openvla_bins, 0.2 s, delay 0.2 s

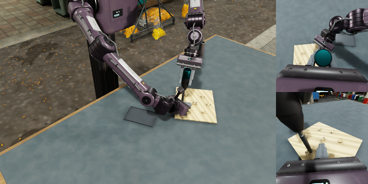R 257 65 1099, 71 3 70, 60 50 -63, 0. L 222 -47 1024, -19 98 11, -94 -22 27, 35. Base. Camera 772, -1 -77 -64

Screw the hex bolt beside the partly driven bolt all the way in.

128 128 128 128 128 128 0 128 127 128 128 128 128 0 128 128 128
